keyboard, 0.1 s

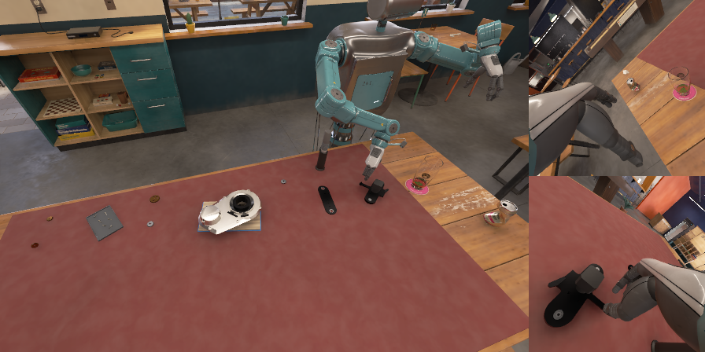R 469 778 777, 0 100 0, -59 0 -81, 13, tips 15 27 124, 16 67 125, 6 43 74. L 903 479 983, 0 100 0, -28 0 96, 96, tips 15 12 123, 21 -106 124, 4 -106 125. Base. Camera 850, 0 71 70, 100 -1 0

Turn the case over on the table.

R> f5
